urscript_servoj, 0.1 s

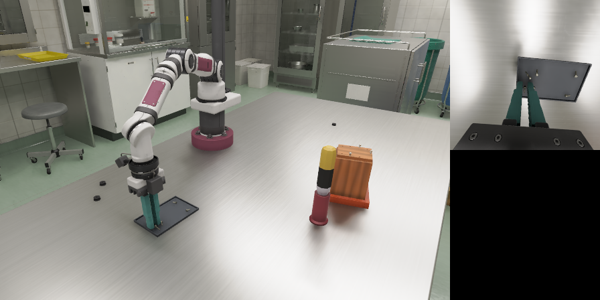R joints 69 68 51 -15 69 -87, 212 -513 19, 7 -1 -100, 6 100 0, 10. Camera 745 -935 530, -53 73 -43, 81 59 0
servoj([1.2039, 1.1905, 0.8978, -0.2612, 1.2075, -1.5126])
rq_move(224)

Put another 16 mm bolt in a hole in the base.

servoj([1.2036, 1.1937, 0.8989, -0.2588, 1.2006, -1.5105])
